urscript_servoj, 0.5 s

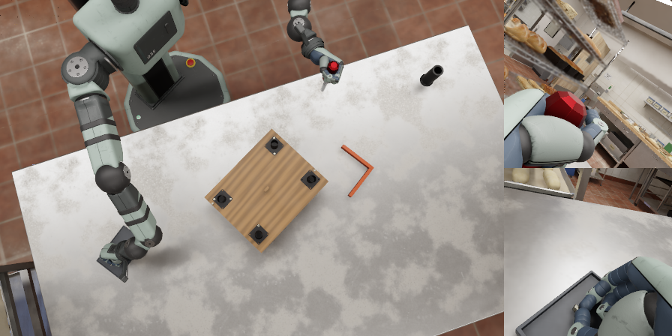R joints 94 33 8 50 64 -25 99, 419 -623 2, 19 -45 -87, -93 -36 -2, 0, tips 15 34 91, 16 45 92, 5 36 62, -8 34 55. L joints 131 58 32 116 -30 32 6, 604 195 373, 57 -82 9, -82 -57 -8, 0, tips 30 -55 85, 16 -29 60, 5 -28 60, -8 -25 56. Torso joints 669. Base. Camera 704 -225 1418, -10 11 -99, 75 66 0
servoj([1.6342, 0.5677, 0.1443, 0.8794, 1.1173, -0.4353, 1.7246]) # right
rq_move(255) # right
set_thumb([0.015, 0.034, 0.091]) # right
set_index([0.016, 0.045, 0.092]) # right
set_middle([0.005, 0.036, 0.062]) # right
set_ring([-0.008, 0.034, 0.055]) # right
servoj([2.2851, 1.0172, 0.5602, 2.0184, -0.5242, 0.5520, 0.1056]) # left
rq_move(255) # left
set_thumb([0.030, -0.055, 0.085]) # left
set_index([0.016, -0.029, 0.060]) # left
set_middle([0.005, -0.028, 0.060]) # left
set_ring([-0.008, -0.025, 0.056]) # left
set_torso([0.669])
set_base([0.000, 0.000, 0.0000])

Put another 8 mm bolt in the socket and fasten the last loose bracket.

servoj([1.6306, 0.5675, 0.1444, 0.8764, 1.1149, -0.4363, 1.7253]) # right
set_thumb([0.015, 0.036, 0.088]) # right
set_index([0.017, 0.042, 0.090]) # right
set_middle([0.005, 0.037, 0.058]) # right
set_ring([-0.008, 0.034, 0.052]) # right
servoj([2.2907, 1.0172, 0.5597, 2.0196, -0.5154, 0.5517, 0.1081]) # left
set_thumb([0.028, -0.059, 0.083]) # left
set_index([0.018, -0.038, 0.046]) # left
set_middle([0.004, -0.038, 0.049]) # left
set_ring([-0.008, -0.035, 0.043]) # left
set_base([0.000, 0.000, 0.0002])
